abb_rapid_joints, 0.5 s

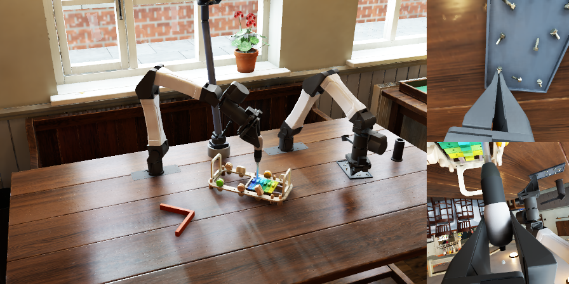R joints 54 -6 111 20 89 0, 303 40 186, 47 67 -58, -82 57 0, 34. L joints -18 26 97 58 90 -37, 372 431 17, -1 0 -100, 32 95 -1, 2. Camera 1708 -642 952, -84 30 -44, 34 94 -1
T_ROB_R: MoveAbsJ [54.2,-6.1,111.0,20.4,89.4,-0.3], vmax, fine, tool0;
T_ROB_R: g_MoveTo 34.0;
T_ROB_L: MoveAbsJ [-18.3,25.9,96.6,57.8,89.9,-37.0], vmax, fine, tool0;
T_ROB_L: g_MoveTo 1.9;

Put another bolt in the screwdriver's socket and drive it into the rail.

T_ROB_R: MoveAbsJ [47.3,-6.6,112.3,18.9,79.4,1.7], vmax, fine, tool0;
T_ROB_R: g_MoveTo 24.0;
T_ROB_L: g_MoveTo 0.1;
